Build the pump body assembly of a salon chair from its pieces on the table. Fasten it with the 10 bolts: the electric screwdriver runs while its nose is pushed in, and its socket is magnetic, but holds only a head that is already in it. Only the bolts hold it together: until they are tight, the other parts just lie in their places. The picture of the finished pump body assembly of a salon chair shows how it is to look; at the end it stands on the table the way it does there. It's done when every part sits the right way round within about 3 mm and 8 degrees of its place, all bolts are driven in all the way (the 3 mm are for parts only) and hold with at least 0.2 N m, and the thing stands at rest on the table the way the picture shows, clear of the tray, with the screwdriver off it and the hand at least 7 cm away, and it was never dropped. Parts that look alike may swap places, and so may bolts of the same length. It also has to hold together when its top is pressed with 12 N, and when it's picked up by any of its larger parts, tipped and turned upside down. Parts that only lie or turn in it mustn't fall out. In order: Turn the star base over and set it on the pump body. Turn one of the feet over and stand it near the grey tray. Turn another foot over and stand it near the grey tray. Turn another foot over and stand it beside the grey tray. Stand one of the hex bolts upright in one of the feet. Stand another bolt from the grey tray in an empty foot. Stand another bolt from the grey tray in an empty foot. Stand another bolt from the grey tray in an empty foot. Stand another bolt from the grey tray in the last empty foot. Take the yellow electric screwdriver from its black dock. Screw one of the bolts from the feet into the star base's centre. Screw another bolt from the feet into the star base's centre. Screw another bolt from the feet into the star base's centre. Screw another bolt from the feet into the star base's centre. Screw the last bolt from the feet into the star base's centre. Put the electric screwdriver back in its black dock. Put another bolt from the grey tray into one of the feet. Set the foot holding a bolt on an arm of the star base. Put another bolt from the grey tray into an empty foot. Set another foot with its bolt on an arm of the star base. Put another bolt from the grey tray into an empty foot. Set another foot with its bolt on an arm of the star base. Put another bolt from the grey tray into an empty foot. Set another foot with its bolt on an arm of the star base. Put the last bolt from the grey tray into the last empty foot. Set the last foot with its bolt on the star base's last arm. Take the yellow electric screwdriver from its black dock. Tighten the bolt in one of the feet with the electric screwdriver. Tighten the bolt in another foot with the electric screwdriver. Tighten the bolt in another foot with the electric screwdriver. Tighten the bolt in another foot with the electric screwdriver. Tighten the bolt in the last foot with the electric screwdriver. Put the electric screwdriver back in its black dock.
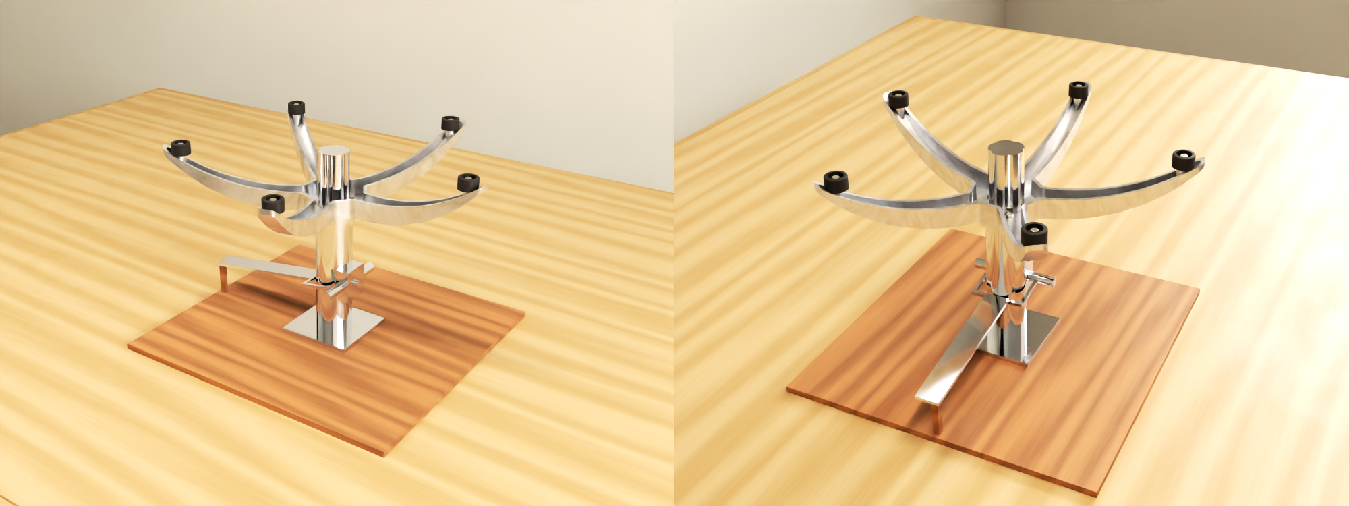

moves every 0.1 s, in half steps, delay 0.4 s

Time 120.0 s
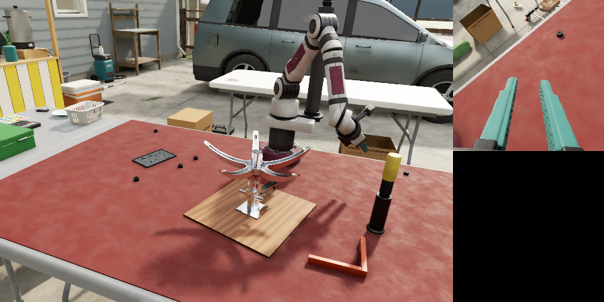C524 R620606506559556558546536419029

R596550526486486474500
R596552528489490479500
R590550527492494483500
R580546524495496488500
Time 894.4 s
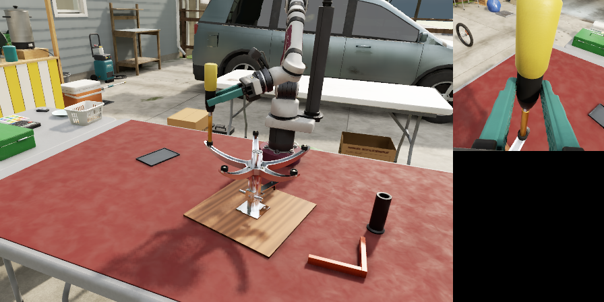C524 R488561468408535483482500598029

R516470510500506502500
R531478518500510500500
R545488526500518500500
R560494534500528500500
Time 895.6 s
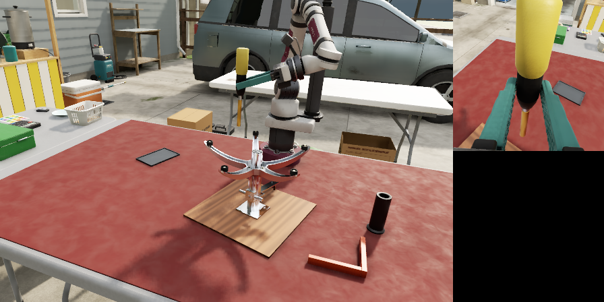C524 R509551480407535512513500599029

R516524508500504500500
R507526504
R501520502
R500510500
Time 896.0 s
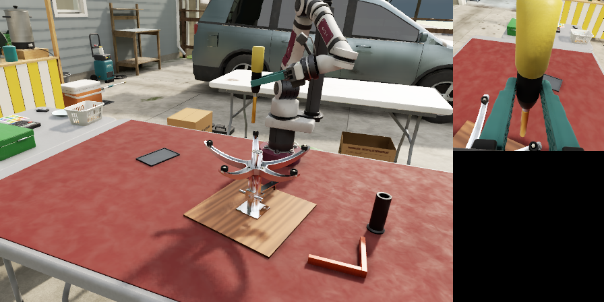C524 R520551487411535530532500595029

hold
R500500500
hold
hold
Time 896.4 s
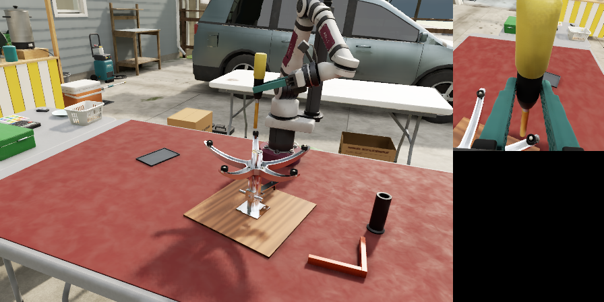C524 R522556487411535530532500595029

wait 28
R501498502
R504500509
R506500516
R507502520
R508504518
R504508509
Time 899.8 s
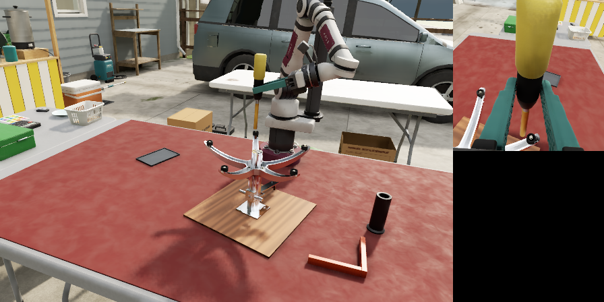C524 R522556487411535530532500595029

R501510502
R498508501
R498506501
R498506501
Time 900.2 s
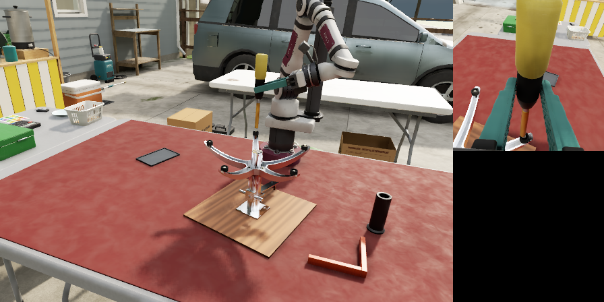C524 R523556491411535530532500595029

R498506501
R500504502
hold
hold
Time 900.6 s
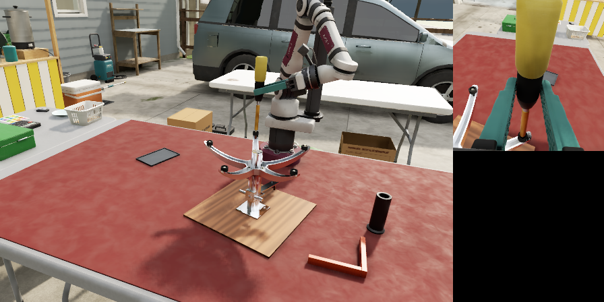C524 R523558492411535530532500595029

hold
hold
hold
hold
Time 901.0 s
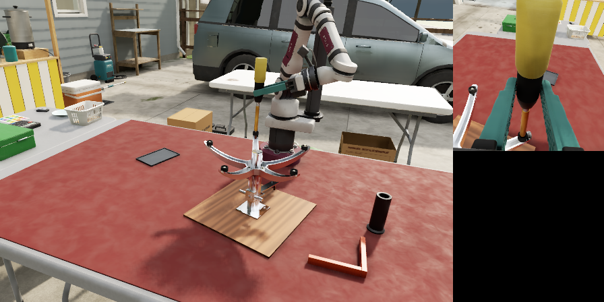C524 R523559492411535530532500595029

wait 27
R500504500
R500506500
R500508500
hold
R500506502
R500506502
hold
hold
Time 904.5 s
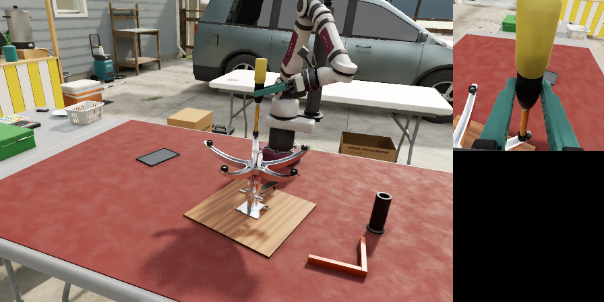C524 R523560492411535530532500595029

hold
hold
R500504500
hold
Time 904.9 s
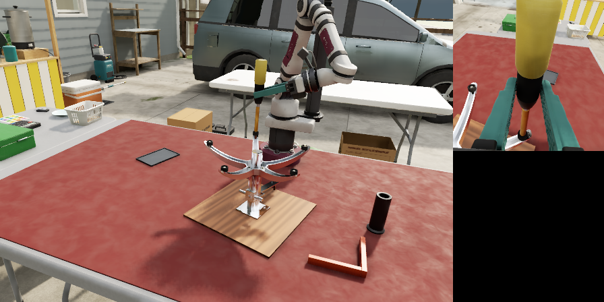C524 R523560492411535530532500595029

hold
R500504502
hold
hold
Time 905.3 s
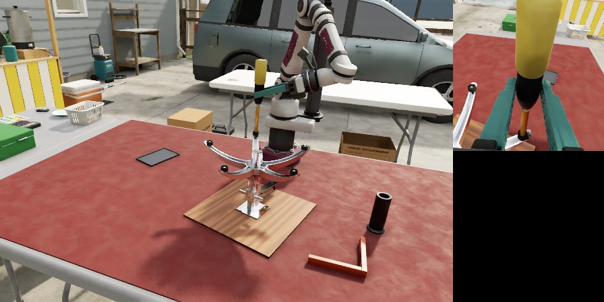C524 R523560492411535530532500595029

hold
R498504500
hold
hold
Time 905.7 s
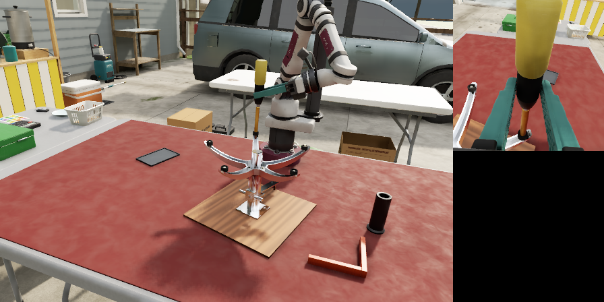C524 R523561492411535530532500595029

R500504502
hold
hold
hold
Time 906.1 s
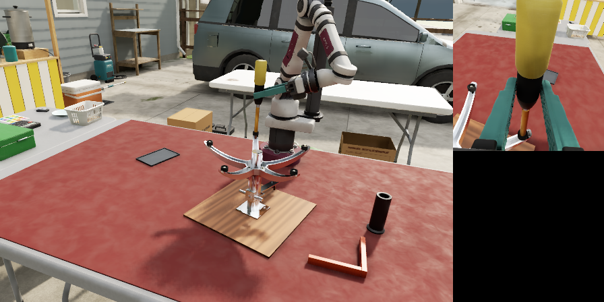C524 R523561492411535530532500595029

R500504500
hold
hold
hold
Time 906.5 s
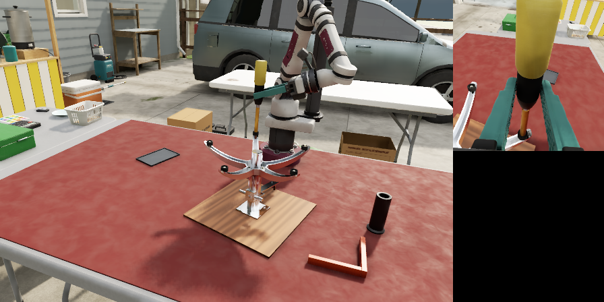C524 R523561492411535530532500595029

R498504500
hold
R500504502
R500504502
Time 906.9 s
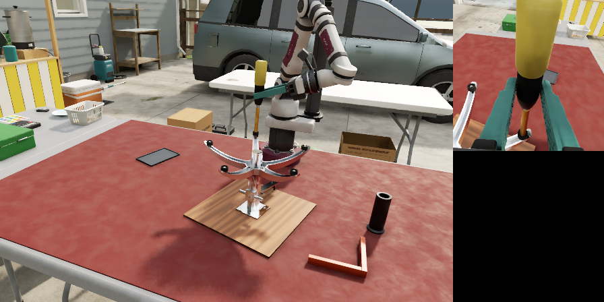C524 R523561492411535530532500595029

hold
hold
hold
R500504500
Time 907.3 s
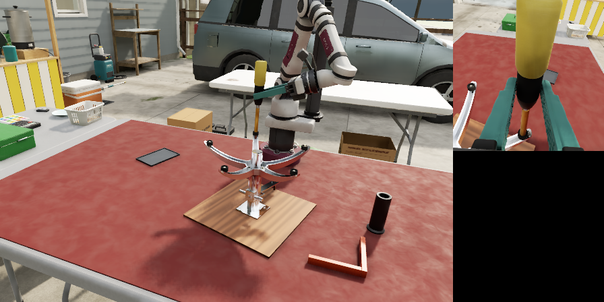C524 R523561492411535530532500595029

hold
hold
R500504502
R500504502500502500500
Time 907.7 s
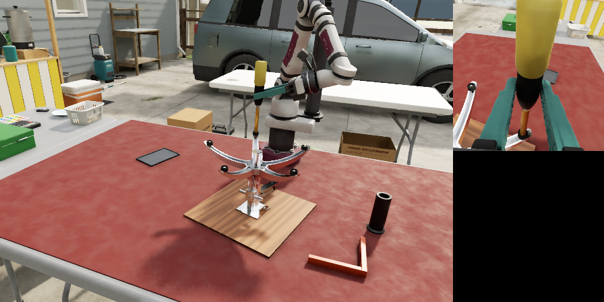C524 R523561492411535530532500595029

hold
hold
R498504500
hold
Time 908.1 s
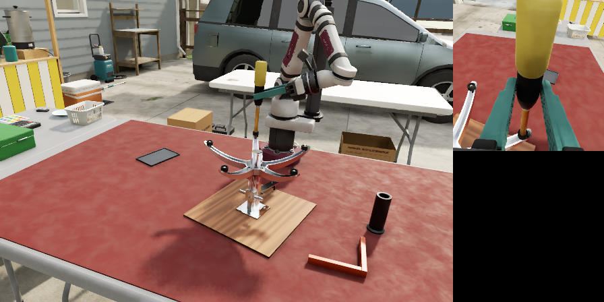C524 R523562492411535530532500595029

hold
R500504502
hold
hold
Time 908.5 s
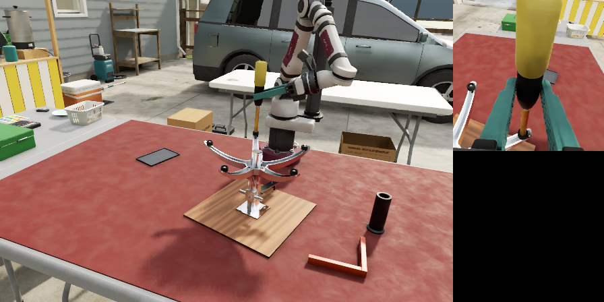C524 R523562492411535530532500595029

hold
hold
hold
hold
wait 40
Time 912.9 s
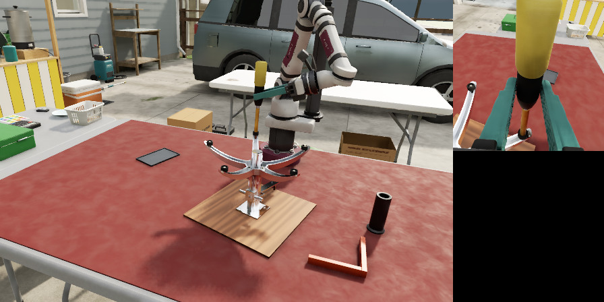C524 R523562492411535530532500595029

hold
hold
hold
hold
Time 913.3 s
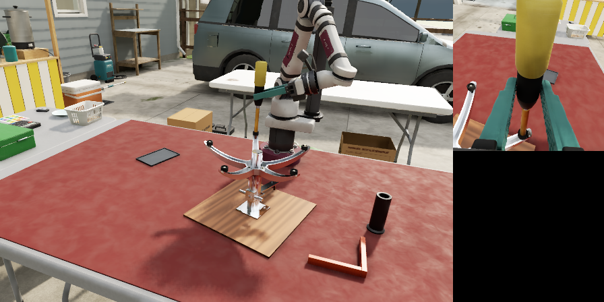C524 R523562492411535530532500595029

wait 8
R498500500
R498498500
R500494500
R500488500
R500482500
R500476500
R505472495
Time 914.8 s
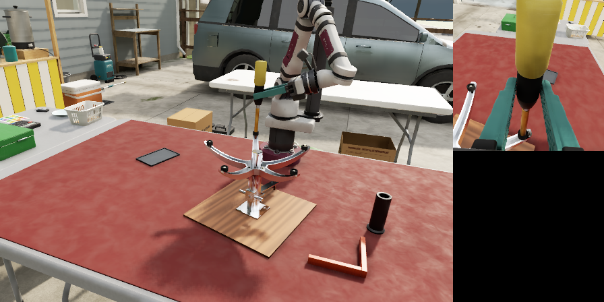C524 R523561492411535531533500595029

R514470487500498500500
R527476474500494500500
R538486462500490502500
R554492448501484502500
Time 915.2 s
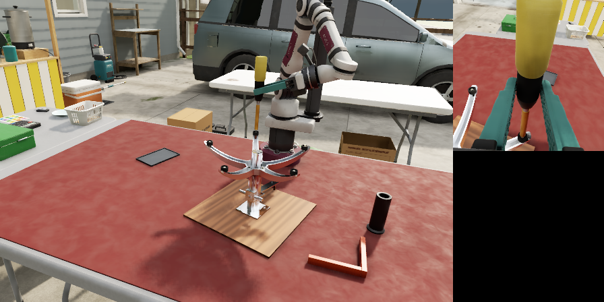C524 R523557492412535531533500595029

R566494436502480500500
R574492428500476500500
R574492426498474500500
R572490427500476500500
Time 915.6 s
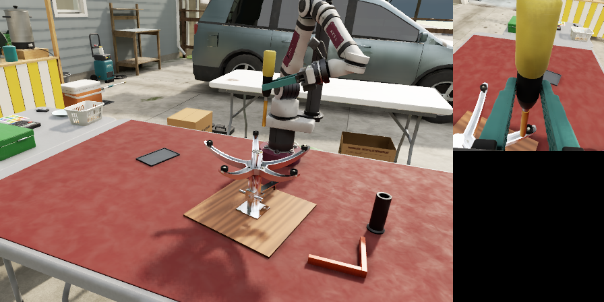C524 R528553487410535527529500596029

R566490434500478500500
R554492448500484500500
R541500461500488502500
R525512473
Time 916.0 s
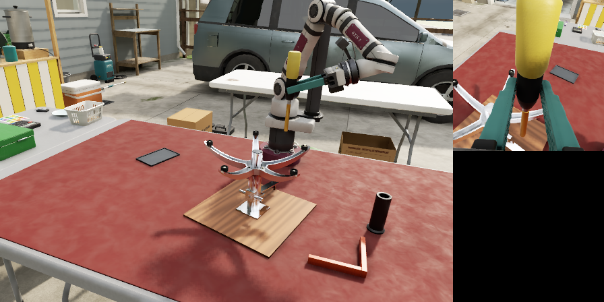C524 R545552471407535511512500599029

R515522483500496500500
R508524492
R503522497
R500514500
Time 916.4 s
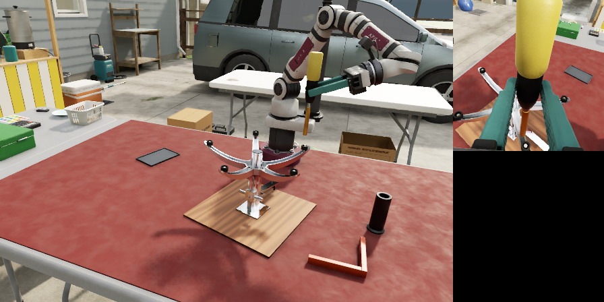C524 R555551461406535502502499600029

hold
hold
hold
hold
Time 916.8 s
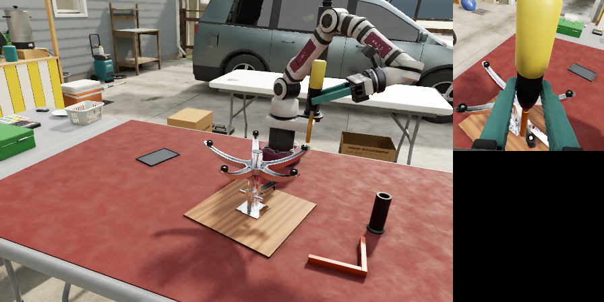C524 R557556460406535501501499600029

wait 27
R501498504
R501498513
R501500519
R501504521
R500506516
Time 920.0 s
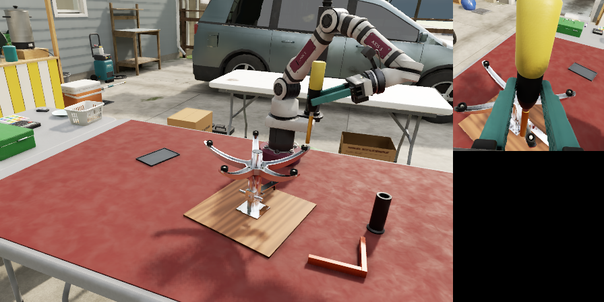C524 R557556460406535501501499600029

R500508508
R500510502
R498508500
R498506500
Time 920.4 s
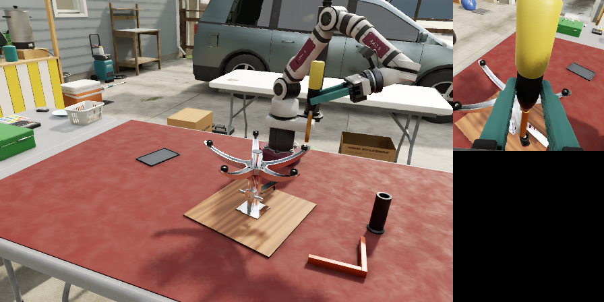C524 R557557463406535501501500600029

R498506501
R498504501
R498502500
hold
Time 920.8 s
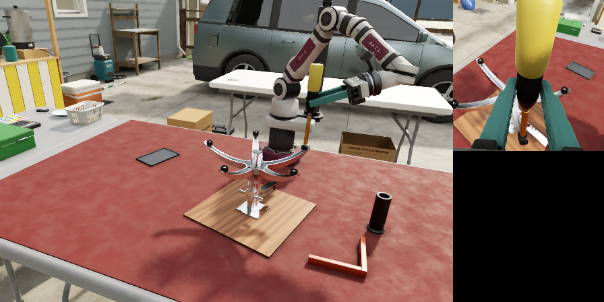C524 R556558464406535501501499600029

R498500500
hold
hold
hold
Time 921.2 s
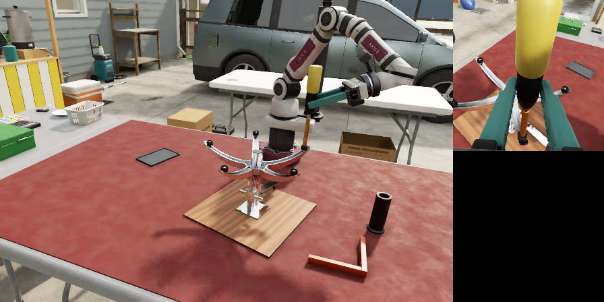C524 R556559464406535501501499600029

hold
hold
R500500500
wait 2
R500500500
hold
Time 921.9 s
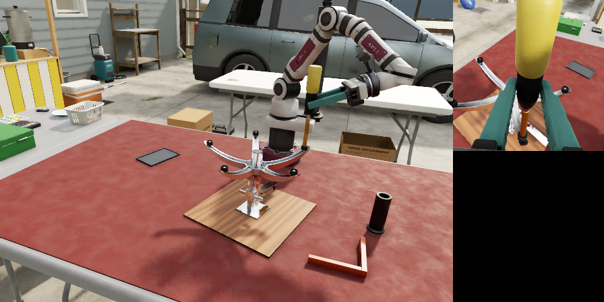C524 R556559464406535501501499600029

hold
R500500500
hold
hold
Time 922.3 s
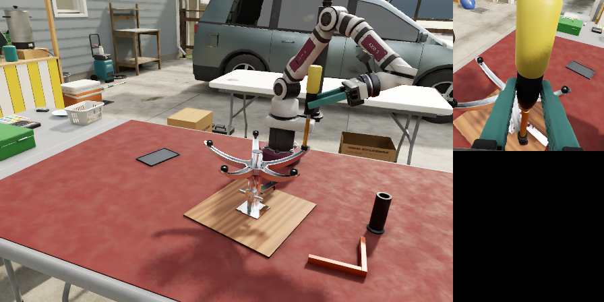C524 R556559464406535501501499600029

hold
hold
hold
hold
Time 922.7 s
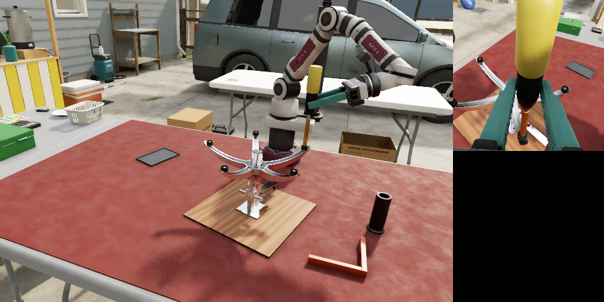C524 R556559464406535501501499600029

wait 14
R500504500
R500508500
R500508500
R498506500
R498506500
R498508500
R500506500
hold
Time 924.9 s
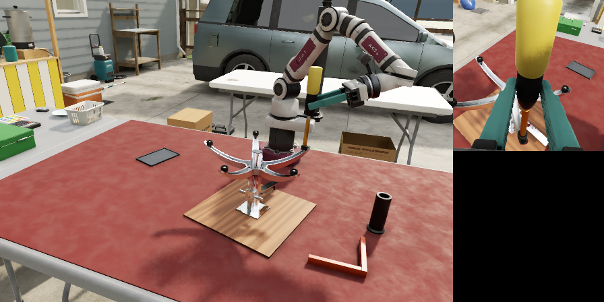C524 R556560464406535501501499600029

hold
R498504500498500500500
hold
hold
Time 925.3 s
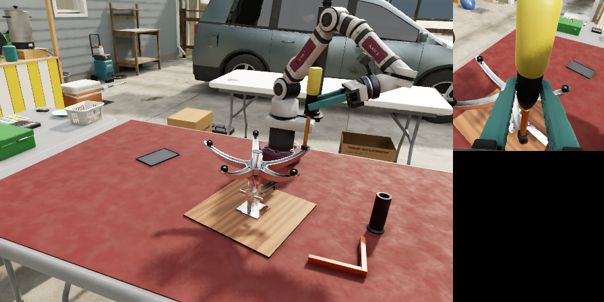C524 R556561464406535501501499600029

hold
hold
hold
hold
